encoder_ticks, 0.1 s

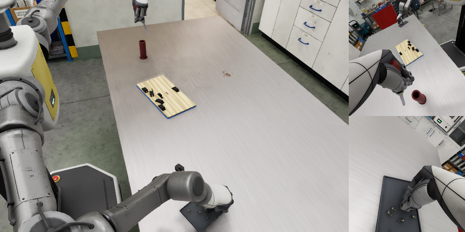R joints 23 87 -49 114 44 -40 59, 579 -486 6, 0 4 -100, 100 -5 0, 0, tips 19 45 122, 20 57 123, 7 48 70, -11 46 62. L joints 84 87 -80 70 139 -95 -73, 556 546 238, -17 2 -98, -17 98 5, 0, tips 18 -48 133, 27 -53 135, 6 -48 131, -12 -47 59. Torso joints 611. Base. Camera 327 -848 794, 22 70 -67, 95 -30 0
2311,3034,1495,3342,2548,1597,2720,0,19,45,122,20,57,123,7,48,70,-11,46,62,3008,3038,1141,2839,3630,967,1214,0,18,-48,133,27,-53,135,6,-48,131,-12,-47,59,611,0,0,2048

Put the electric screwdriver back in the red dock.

2310,3033,1495,3341,2547,1598,2720,0,17,50,121,20,53,121,7,48,70,-11,46,62,3009,3039,1141,2841,3629,967,1215,0,24,-88,108,18,-31,124,5,-37,123,-11,-46,61,611,0,0,2048
